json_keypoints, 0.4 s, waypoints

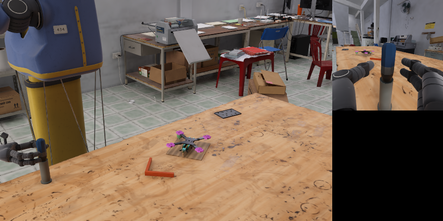R 501 -367 148, 66 75 0, 75 -66 0, 70, tips 0 -47 177, 15 46 178, -15 45 178. Base. Camera 1878 -831 893, -71 60 -38, 65 76 0
{"arm": {"points": [420.9, -457.0, 147.9, 466.9, -337.4, 147.9, 534.2, -397.0, 148.2], "thumb": [0.0, -47.1, 176.8], "index": [15.2, 45.5, 178.1], "middle": [-15.2, 45.1, 178.2]}, "base": [0.0, 0.0, 0.000]}

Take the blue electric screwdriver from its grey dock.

{"arm": {"points": [426.4, -451.5, 148.6, 472.5, -332.0, 148.4, 539.5, -391.3, 148.8], "thumb": [0.0, -46.9, 176.8], "index": [15.2, 45.9, 178.1], "middle": [-15.2, 45.4, 178.3]}}
